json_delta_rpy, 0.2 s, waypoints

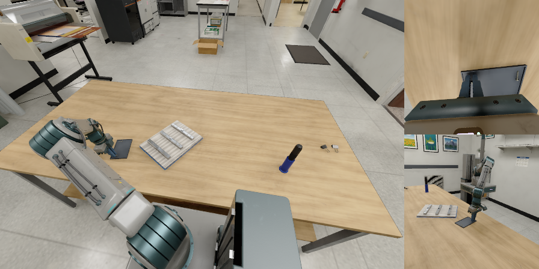R 542 -392 18, -15 -3 -99, 22 -98 -1, 5. Base. Head -80 47. Camera -62 71 784, 12 -67 -73, -98 -17 0

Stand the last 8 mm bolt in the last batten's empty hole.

{"arm": {"position": {"x": -0.1, "y": 0.9, "z": 11.9}, "grip": 0.00}, "base": {"forward": -0.1, "left": -0.1, "turn_left": 0.0}}
